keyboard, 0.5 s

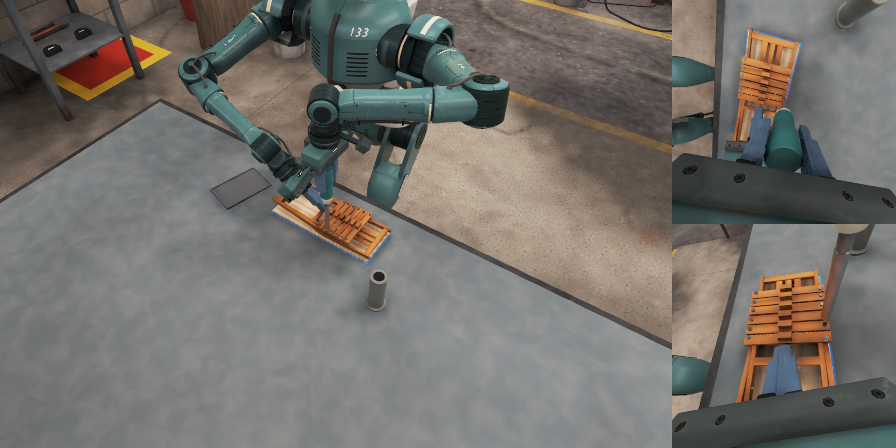R -34 895 823, 67 68 -30, -41 0 -91, 0. L -21 735 750, 1 100 0, -56 1 -83, 34. Base. Camera 1704, 0 76 65, 100 0 0

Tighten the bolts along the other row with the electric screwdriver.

L> d6 f4 s4 x34
